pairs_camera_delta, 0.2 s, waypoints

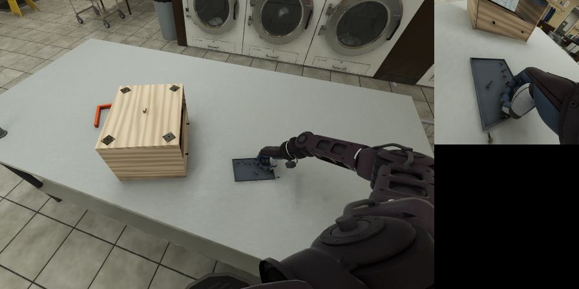R 171 88 776, -18 76 62, -75 -51 41, 0, tips 15 33 90, 16 43 92, 6 37 56, -8 35 50, -18 34 45. Base. Head -26 51. Camera 665, 0 -62 -78

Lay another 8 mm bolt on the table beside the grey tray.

position x=+2 y=-7 z=-4 rotation rx=+0.1 ry=+0.0 rz=+0.0 thumb thumb_x=+0 thumb_y=+3 thumb_z=-1 index index_x=+0 index_y=-3 index_z=-2 middle middle_x=+0 middle_y=+0 middle_z=+1 ring ring_x=+0 ring_y=+0 ring_z=+0 little little_x=+0 little_y=+0 little_z=+0 | base forward=+0 left=+0 turn_left=+0.0 | head pan=+0.1 tilt=+0.0
